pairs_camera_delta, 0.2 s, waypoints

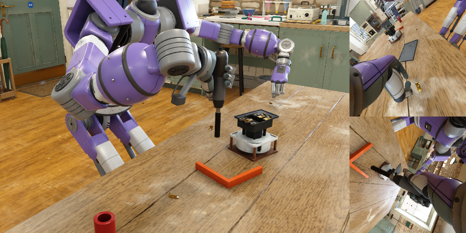R 151 -71 805, 92 28 27, -22 -21 95, 0, tips 64 97 78, 21 36 80, 6 31 70, -11 30 66. L 431 -81 1509, 0 94 34, 37 -32 87, 3, tips 18 -34 106, 18 -60 108, 6 -44 74, -10 -40 66. Base. Camera 1254, 0 -93 -36

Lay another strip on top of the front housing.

R: position x=+0 y=-1 z=+0 rotation rx=+0.0 ry=-0.1 rz=+0.2 thumb thumb_x=+0 thumb_y=-1 thumb_z=+1 index index_x=+0 index_y=+0 index_z=-2 middle middle_x=+0 middle_y=+1 middle_z=-4 ring ring_x=+0 ring_y=+2 ring_z=-5 | L: position x=-3 y=+8 z=+8 rotation rx=+0.4 ry=-0.1 rz=+0.0 grip=-1 thumb thumb_x=+0 thumb_y=+0 thumb_z=+0 index index_x=+0 index_y=+0 index_z=+0 middle middle_x=+0 middle_y=+1 middle_z=+0 ring ring_x=+0 ring_y=+0 ring_z=+0 | base forward=+0 left=+0 turn_left=+0.0
